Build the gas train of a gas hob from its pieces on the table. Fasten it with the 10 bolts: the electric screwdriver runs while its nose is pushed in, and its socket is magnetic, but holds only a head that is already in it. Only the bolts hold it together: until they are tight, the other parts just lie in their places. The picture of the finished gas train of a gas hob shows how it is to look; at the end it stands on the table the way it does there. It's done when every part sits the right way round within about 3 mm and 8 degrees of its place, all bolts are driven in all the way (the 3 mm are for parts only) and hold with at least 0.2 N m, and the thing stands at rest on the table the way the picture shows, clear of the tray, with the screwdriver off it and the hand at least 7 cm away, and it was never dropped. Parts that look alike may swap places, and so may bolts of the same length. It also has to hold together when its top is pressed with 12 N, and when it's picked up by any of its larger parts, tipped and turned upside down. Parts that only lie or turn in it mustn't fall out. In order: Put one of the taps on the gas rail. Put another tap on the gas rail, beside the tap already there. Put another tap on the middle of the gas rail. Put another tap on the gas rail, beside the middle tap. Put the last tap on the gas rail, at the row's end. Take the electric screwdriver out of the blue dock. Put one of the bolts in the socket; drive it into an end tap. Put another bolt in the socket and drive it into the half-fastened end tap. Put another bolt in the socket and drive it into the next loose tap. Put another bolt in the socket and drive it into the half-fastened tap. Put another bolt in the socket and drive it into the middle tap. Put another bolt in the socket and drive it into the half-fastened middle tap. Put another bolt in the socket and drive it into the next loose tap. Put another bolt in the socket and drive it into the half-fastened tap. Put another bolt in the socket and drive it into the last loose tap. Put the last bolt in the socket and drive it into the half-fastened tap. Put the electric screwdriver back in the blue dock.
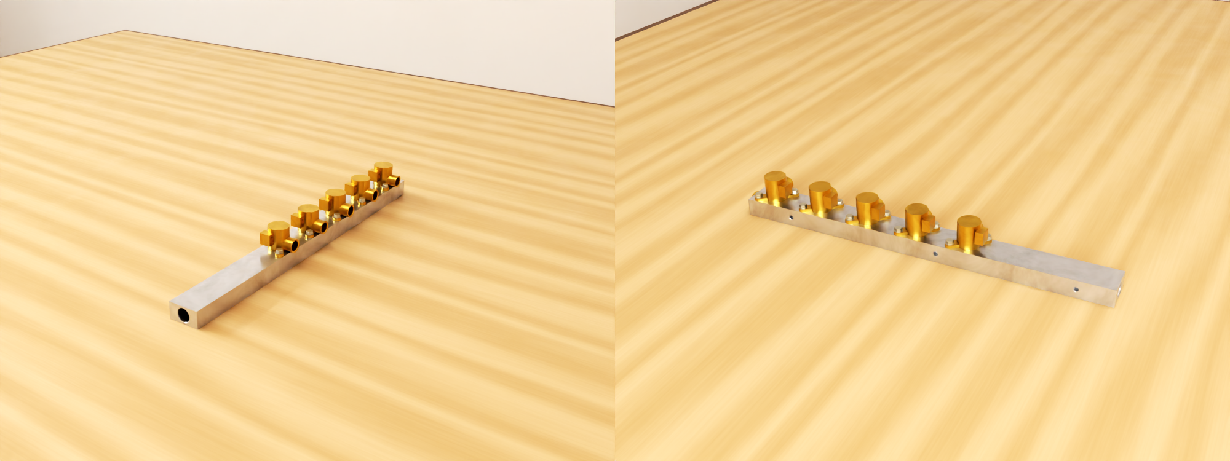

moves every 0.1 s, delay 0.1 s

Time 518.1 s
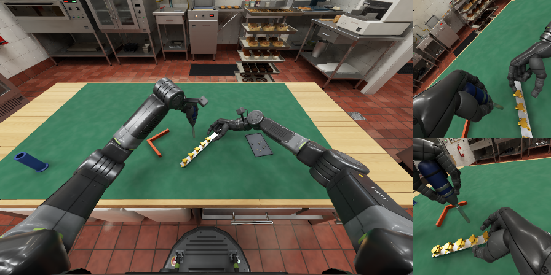C550 R504625358431559458455510589024t515520624i515574626m506543574r490540566l479539559e590585291 L481603363504600502475503403021t522472624i522435625m506436625r490456556l479458551e420591292 E500546

L499516499501500500500
L499513499
L500508499
L501505499
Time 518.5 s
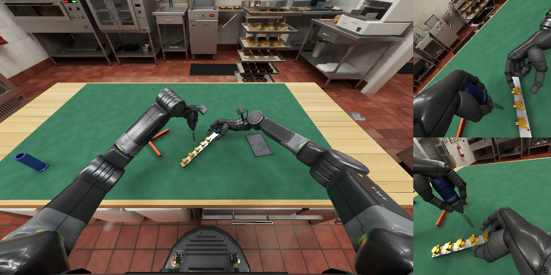C550 R504625358431559458455510589024t515520624i515574626m506543574r490540566l479539559e590585291 L481610363504600502475503403021t522472624i522435625m506436625r490456556l479458551e419594290 E500546

hold
hold
hold
hold
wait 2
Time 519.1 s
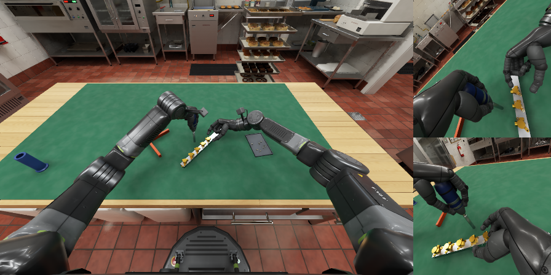C550 R504625358431559458455510589024t515520624i515574626m506543574r490540566l479539559e590585291 L482612363504600502475503403021t522472624i522435625m506436625r490456556l479458551e419594290 E500546

L499499499
L500500498
L500500498
L500500499
hold
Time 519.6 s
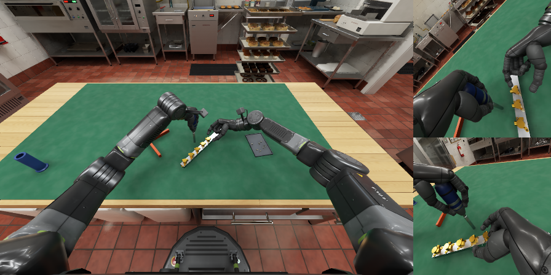C550 R504625358431559458455510589024t515520624i515574626m506543574r490540566l479539559e590585291 L482612363504600503475503403021t522472624i522435625m506436625r490456556l479458551e419594290 E500546

L500500499
L500500499i499515495
hold
L499500499
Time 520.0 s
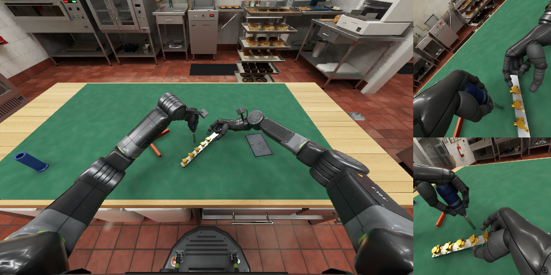C550 R504625358431559458455510589024t515520624i515574626m506543574r490540566l479539559e590585291 L482613363504600503475503403021t522472624i523436625m506436625r490456556l479458551e419595289 E500546

L500498499
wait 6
Lt499468487
hold
hold
hold
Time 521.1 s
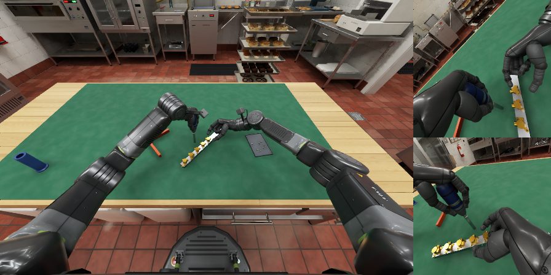C550 R504625358431559458455510589024t515520624i515574626m506543574r490540566l479539559e590585291 L482613363504600503475503403022t522472624i523435625m506436625r490456556l479458551e419595290 E500546

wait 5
L500499499t499476491i498512496m500513494
Lt499491498i499504499m500505498
Lt500501500i500499500m500499500
Lt500501500
L499499499t500501500i500498500m500498500
Lt500501500i500498500m500498500
Lt500503500i500496500m500496500
Li500497500
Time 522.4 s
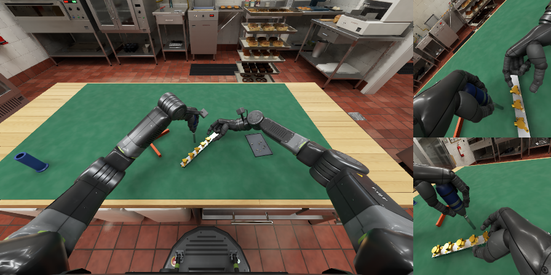C550 R504625359431559458455510589024t515520624i515574626m506543574r490540566l479539559e589585291 L482613363504600503475503403027t523475625i523433625m506434625r490456556l479458551e419595290 E500546

Li500499500
Lt496501500r500502504l500502504
Lt495500500i501500500r500503506
Lt494500500i500499500r500502507l500501505
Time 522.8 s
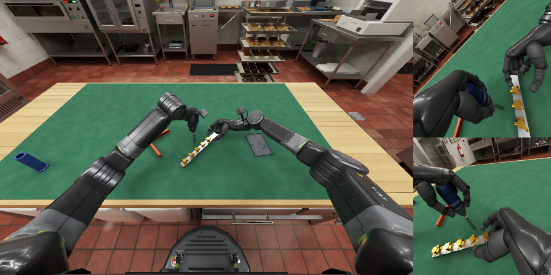C550 R504625359431559458455510589024t515520624i515574626m506543574r490540566l479539559e589585291 L482613363504600503475503403032t521478625i523431625m506430625r490458558l479460553e419595290 E500546

L499498499r500501505l500501504
L499498500499500501500t498499500
L499498501499500502500
L500498501499500502500
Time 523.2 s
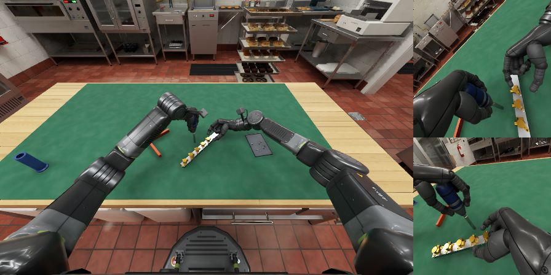C550 R504625358431559458455510589024t515520624i515574626m506543574r490540566l479539559e589585291 L481613363503600502475503403033t516478625i523430625m506430625r490459564l479461558e419594290 E500546

L499499501500500502500
L499500500500500502500
hold
L500500499
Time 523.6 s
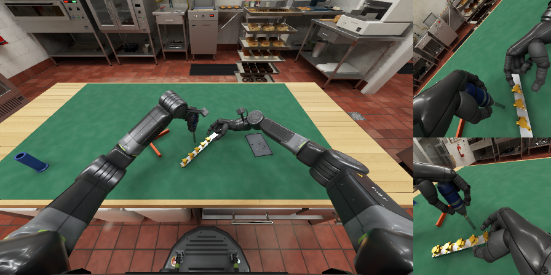C550 R504625358431559458455510589024t515520624i515574626m506543574r490540566l479539559e589585291 L481613364500600501475501403032t516477625i523430625m506430625r490459564l479461558e420593291 E500546

hold
Lt499494499i500504500m501504500r500500502l500500502
Lt499494500
Lt499499500i500504500m500505500l500500501
Lt499498500i501500500m499500500
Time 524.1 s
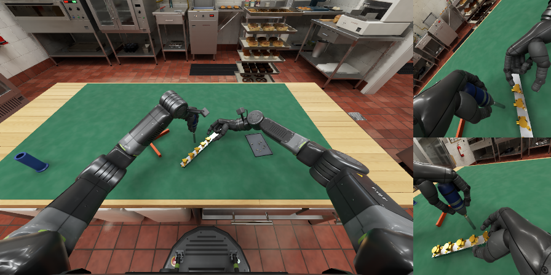C550 R504625359431559458455510589024t515520624i515574626m506543574r490540566l479539559e589585291 L481613364500600501475501403029t516476625i523432625m507433625r490460565l479461560e420593291 E500546

L500500499t500491498i500503499m500503499r500500499l500500499
Lt501484496i499505499m500505498r500500497l501500497
Lt501481495i499507498m500507497
Li499507498r500500497
Lt501482495i499508498m500508497r500500497l500500497
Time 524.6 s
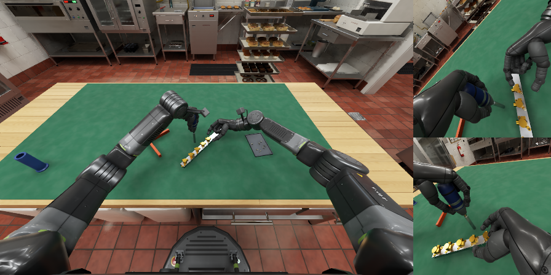C550 R504625359431559458455510589024t515520624i515574626m506543574r490540566l479539559e589585291 L481613364500600501475501403027t516475624i524433625m506434625r490459563l479461557e420593291 E500546

hold
Lr500500497
Lr500499497l500499498
Ll500499498
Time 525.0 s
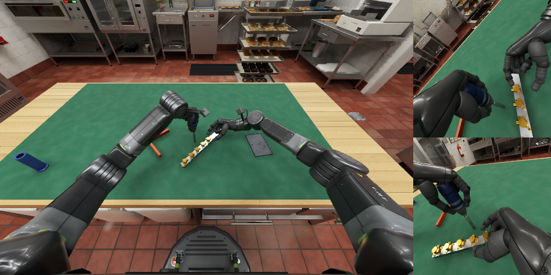C550 R504625359431559458455510589024t515520624i515574626m506543574r490540566l479539559e589585291 L481613364500600501475501403026t516475624i524433625m507434625r490459559l479461554e420593291 E500546

Lr500499497l500499498
hold
Lr500499498l500499499
hold
Lr499499499l500499499
Ll500499499
hold
Lr500499500
hold
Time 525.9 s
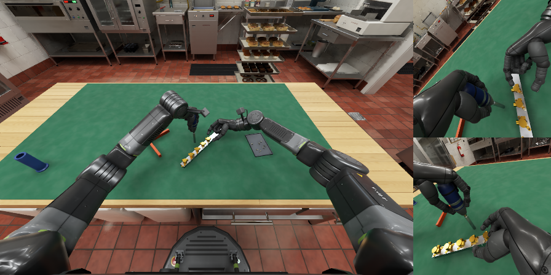C550 R504625359431559458455510589024t515520624i515574626m506543574r490540566l479539559e589585291 L481613364500600501475501403026t516475624i524433625m507434625r490457556l478458551e420593291 E500546

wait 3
Lt502481495
L500498499t503473491i498512497m499512496l500500501
L500496499t504466487i498516495m499515494
L500492499
L500485499t503466487i498517495m500515494
L500477499
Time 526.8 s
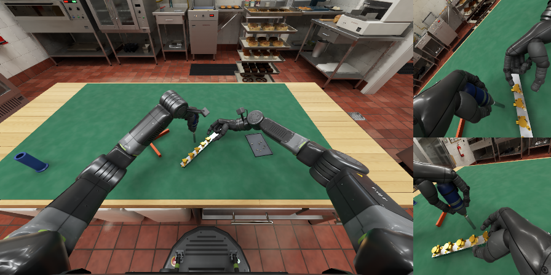C550 R504625359431559458455510589024t515520624i515574626m506543574r490540566l479539559e590585291 L481612364500600501475501403025t516474624i524433625m506435625r490457556l478458551e420592291 E500546

L501468499l500500499
L501462499t503465486
L501458500
L499460500
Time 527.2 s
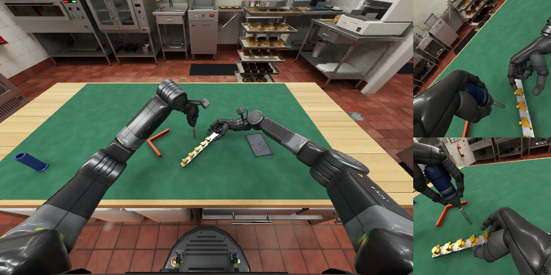C550 R504625358431559458455510589024t515520624i515574626m506543574r490540566l479539559e590585291 L481601364500600501475501403025t516474624i524434625m507434625r490457556l478458551e421588294 E500546

L498465499
L498473498t504466486
L499480498
L500487498
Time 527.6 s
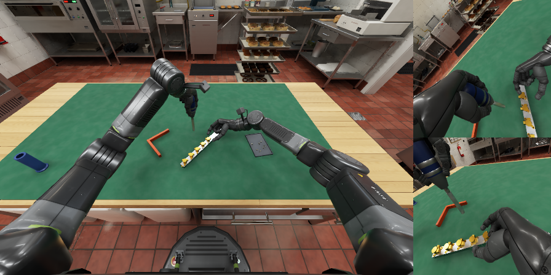C550 R504625358431559458455510589024t515520624i515574626m506543574r490540566l479539559e590585291 L481587364500600501475501403025t516474624i524434625m507434625r490457556l478458550e423581299 E500546

L500493499
Li497517494
hold
hold
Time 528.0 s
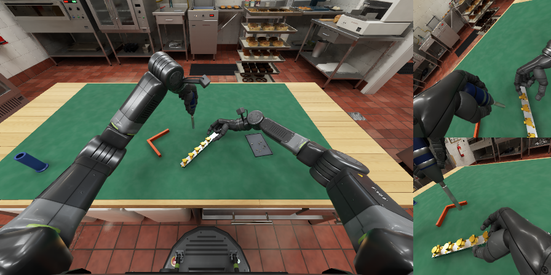C550 R504625358431559458455510589024t515520624i515574626m506543574r490540566l479539559e590585291 L481585364500600501475501403025t516474624i524434625m507434625r490457556l478458550e423580299 E500546

hold
hold
hold
hold
hold
hold
hold
hold
hold
hold
hold
hold
hold
hold
hold
hold
Lt504466486
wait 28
Rt500499500i500502500
Rt500492501i500510501
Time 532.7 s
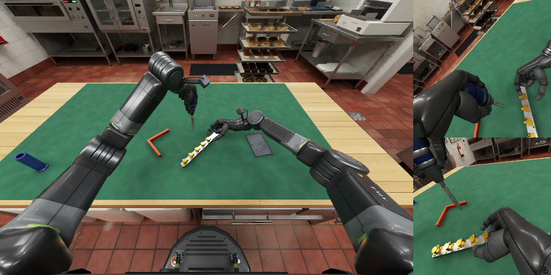C550 R504625358431559458455510589024t515520624i515574626m506543574r490540566l479539559e590585291 L481585364500600501475501403025t517474624i524434625m507434625r490457556l478458550e423580299 E500546

Rt500480501i500522500
Rt500473499i500524499
Rt501476498i501521497
hold
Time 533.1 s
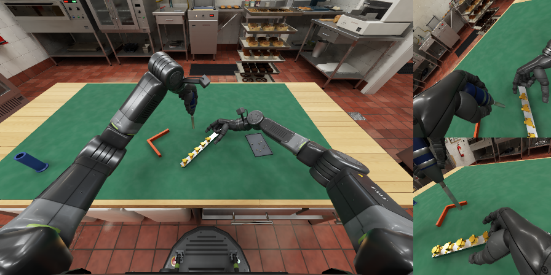C550 R504625358431559458455510589063t515494624i515601625m506543574r490540566l479539559e590585291 L481585364500600501475501403025t517474624i524434625m507434625r490457556l478458550e423580299 E500546

hold
hold
Rt500499500
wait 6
Rt500503501i500495502
R503499499500502499500t500508502i500489502
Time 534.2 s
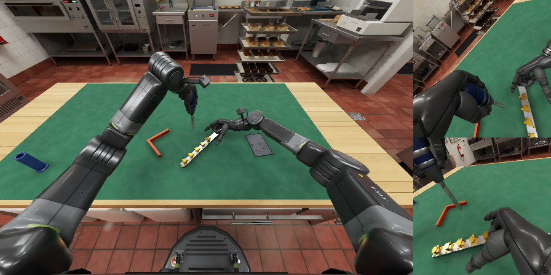C550 R504625358431559458455510589072t515488623i515605624m506543574r490540566l479539559e590585291 L481585364500600501475501403025t517474624i524434625m507434625r490457556l478458550e423580299 E500546

R507499499499505497500t500513501i500485500
R514499498498510494500t499512500i499488496
R520499498497515491500t500509498i500490490
R527500498496520487500t500508493i501489484
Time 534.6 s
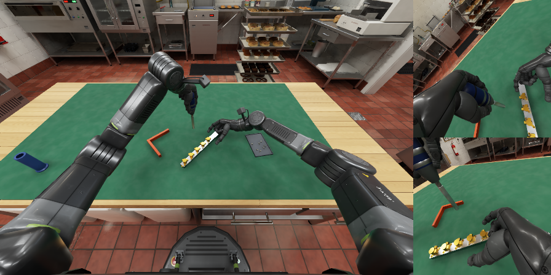C550 R508625358431562463464514592049t515502624i515588623m506543574r490540566l479539559e596581289 L481585364500600501475501403025t517474624i524434625m507434625r490457556l478458550e423580299 E500546

R531500499496524485500t501512485i501489486
R533501498495526484500t500510484i501490492
R535501498495527484500t501509489i501490498
R536501499495528483500t501511495i501489500
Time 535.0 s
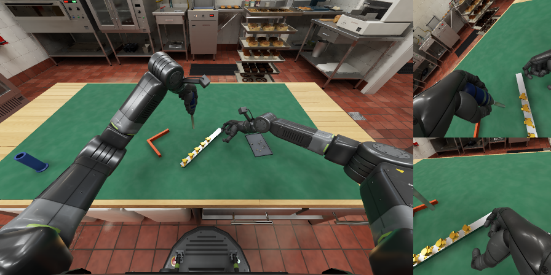C550 R521627359436575482499524597029t516515609i516574608m506543574r490540566l479539559e606568287 L481585364500600501475501403025t517474624i524434625m507434625r490457556l478458550e423580299 E500546

R536500500495528483500t501511498i501488500
R536501500494529482500t501511499i501495500
R535501500494529482500i501495500
R534503500494528483500t500505500e491493510
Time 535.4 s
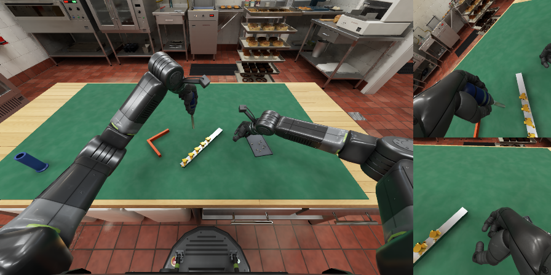C550 R534628360449586497537525589012t517526606i518563608m506543574r490540566l479539559e608565286 L481585364500600501475501403025t517474624i524434625m507434625r490457556l478458550e423580299 E500546

R535502500495528482500t500506500i500497500
R535502500494528482500t500500499i501494498m500500499
R534501501494528482500t501507496i502489494m500500497r500500497l500500498
R534503501494528482500t502513492i503484490
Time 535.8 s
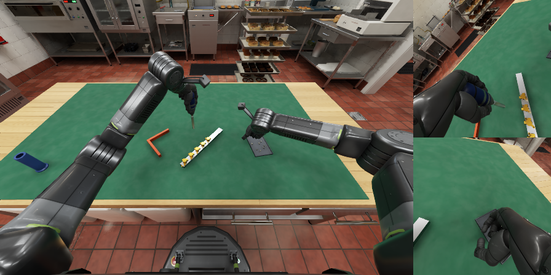C550 R551629361474596507576516563003t517532606i519557607m506543574r490540566l479539559e603562291 L481585364500600501475501403025t517474624i524434625m507434625r490457556l478458550e423580299 E500546

R533503501494528482500t502514493i502488493m500500497r500500497l501500497e475500517
R530505501494526484500t499497502i498509505m500500502r500500502l500500502
R526508500495522486500t499496503i498509505m500500503r500500502l500500502 Li497518494
R519512499496517489500t499496503
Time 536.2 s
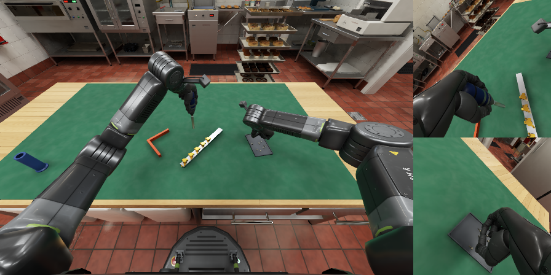C550 R566631362499600505595499530000t518538603i520553605m506543572r490540564l479539558e594563297 L481585364500600501475501403025t517474624i524434625m507434625r490457556l478458550e423580299 E500546

R513512499497512493500t500498502r500500502l500500501
R508511499498507496500r500500501
R504510499
R501506499
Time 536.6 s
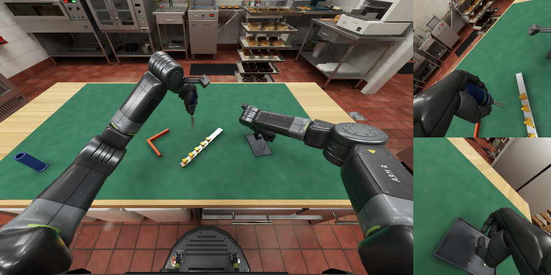C550 R571636362509600501598491516001t518535606i518559608m506543574r490540566l479539560e589567298 L481585364500600501475501403025t517474624i524434625m507434625r490457556l478458550e423580299 E500546

hold
hold
hold
R499499499
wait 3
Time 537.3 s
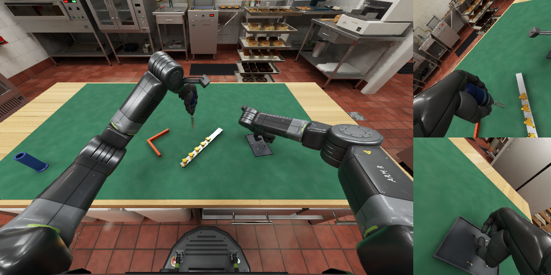C550 R571638362509600501598491516001t518535606i518559608m506543574r490540566l479539560e589567298 L481585364500600501475501403025t516474624i524434625m507434625r490457556l478458550e423580299 E500546

hold
hold
hold
hold
hold
hold
hold
hold
hold
hold
hold
hold
Lt503466487
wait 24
R500500499
R500503500
R500505501
R499505502
R500504501
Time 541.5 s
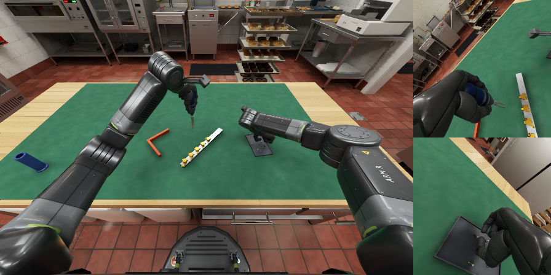C550 R571639362509600501598491516001t518535606i518559608m506543574r490540566l479539560e588568299 L481585364500600501475501403025t516474624i524434625m507434625r490457556l478458550e423580299 E500546

R500504501
R500504501
R500504501
R500504500
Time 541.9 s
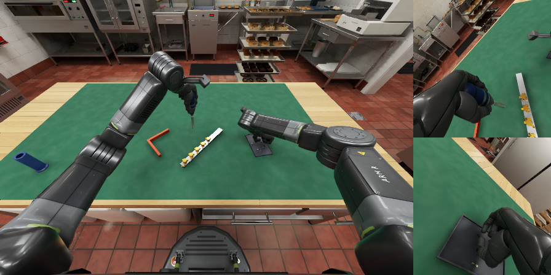C550 R572642363509600501598491516001t518535606i518559608m506543574r490540566l479539560e587569299 L481585364500600501475501403025t516474624i524434625m507434625r490457556l478458550e423580299 E500546

R499504499
R499504498
R500504499
R500505499
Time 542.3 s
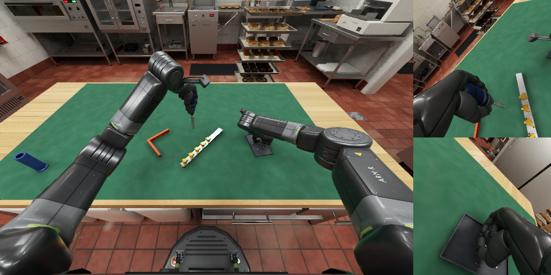C550 R571644363509600501598491516001t518535606i518559608m506543574r490540566l479539560e586571299 L481585364500600501475501403025t516474624i524434625m507434625r490457556l478458550e423580299 E500546

R500498499
Rt500499502
hold
R500499499
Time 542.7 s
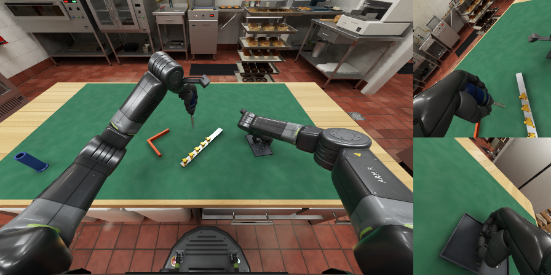C550 R572644364509600501598491516001t517535606i518559608m506543574r490540566l479539560e586571299 L481585364500600501475501403025t516474624i524434625m507434625r490457556l478458550e423580299 E500546

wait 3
R500501499t500499500
R500502499
hold
Rt500500501i500499500
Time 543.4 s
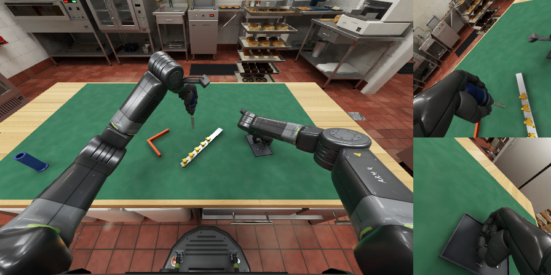C550 R571644363509600501598491516001t517535605i518559608m506543574r490540566l479539560e586571299 L481585364500600501475501403025t516474624i524434625m507434625r490457556l478458550e423580299 E500546

Rt500501500i500498499
Rt501504499i501496498m500500497r500500498l500501498
R500502499t501505498i501494497r500500497l501500497
Rt501503500i501497499m500500497r500500497l501500497
Rt500503499i500497499m500500497r500500497l501500497
